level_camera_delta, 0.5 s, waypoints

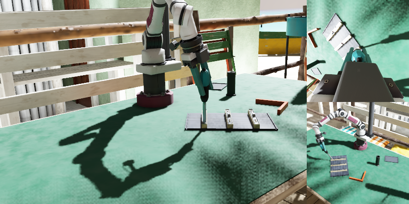R 155 235 995, 29 94 16, -76 32 -56, 27. Camera 396, -1 26 96, 100 5 0

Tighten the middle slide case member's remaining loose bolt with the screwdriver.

R501501500499500499474
